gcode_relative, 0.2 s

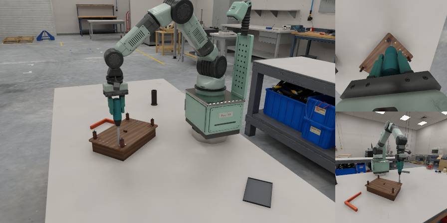R 504 66 239, 0 0 -100, 100 8 0, 37. Camera 673 1123 659, -33 -87 -37, -94 35 1

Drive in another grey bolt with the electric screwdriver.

G91 G1 X0.1 Y0.3 Z-4.6 A0.0 B0.0 C0.0 S0.4
